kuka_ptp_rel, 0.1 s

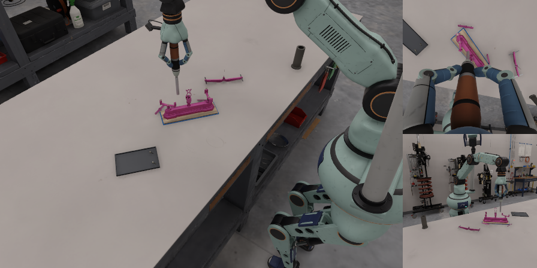R joints -10 41 55 -1 76 114, 610 109 241, -2 0 -100, -24 -97 1, 22, tips 0 -25 145, 14 8 142, -14 8 142. Torso joints 253. Base. Camera -13 787 836, 42 -55 -73, -80 -60 -1

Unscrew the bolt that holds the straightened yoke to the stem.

PTP_REL {A1 -0.97, A2 1.08, A3 -1.23, A4 -0.28, A5 0.01, A6 8.29}
GRIP(7.1)
